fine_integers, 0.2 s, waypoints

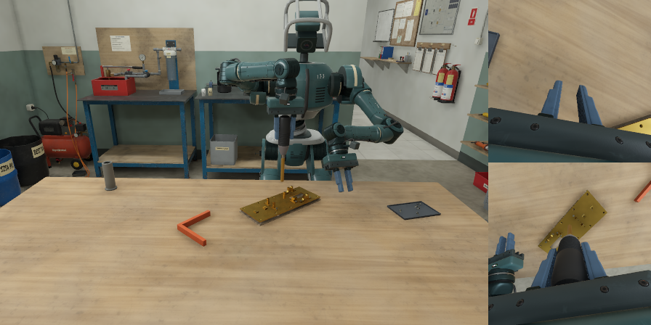R 576 -147 1046, 1 1 -100, 5 -100 -1, 37. L 563 79 849, 57 12 -81, 22 -98 1, 25. Base. Camera 1585 -283 1347, -93 1 -37, 0 100 0
57609,-14732,104631,-31340,-806,-138,3709,56276,7922,84909,-29200,-3277,-9434,2457,0,0,0

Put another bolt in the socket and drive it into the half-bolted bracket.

54928,-10417,105131,-31356,-830,-134,2724,56323,11092,84863,-28378,-6891,-7907,2057,-3,-8,1
